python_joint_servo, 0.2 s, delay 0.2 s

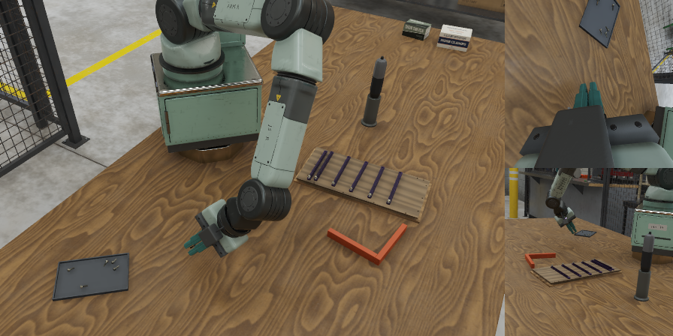R joints -29 69 -33 95 0 48 63, 426 -104 62, -32 -57 -76, -71 -39 59, 6. Camera 1068 -148 809, -74 19 -65, 24 97 1
arm.servo_j([-0.512, 1.202, -0.577, 1.657, -0.008, 0.830, 1.104])
arm.gripper.move(0.006)

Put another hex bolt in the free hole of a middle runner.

arm.servo_j([-0.597, 1.092, -0.422, 1.743, -0.112, 0.790, 0.851])
arm.gripper.move(0.000)
